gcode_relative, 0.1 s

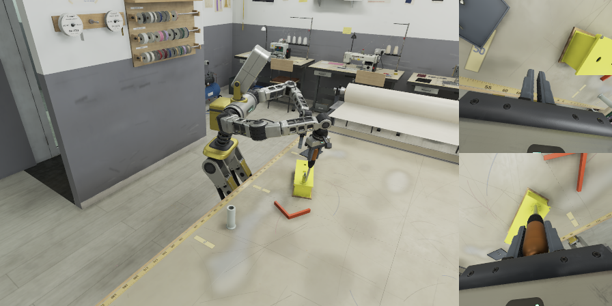R 535 -269 260, -11 14 -98, -64 -76 -3, 33. L 414 134 102, 1 -41 -91, 16 -90 40, 8. Base. Camera 639 -1623 982, -33 81 -48, 93 38 1

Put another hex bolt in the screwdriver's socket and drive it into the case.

T1 G91 G1 X0.0 Y0.0 Z0.0 A0.0 B0.0 C0.0 S0.0
T2 G91 G1 X2.9 Y17.7 Z-7.1 A4.0 B1.9 C6.8 S8.8
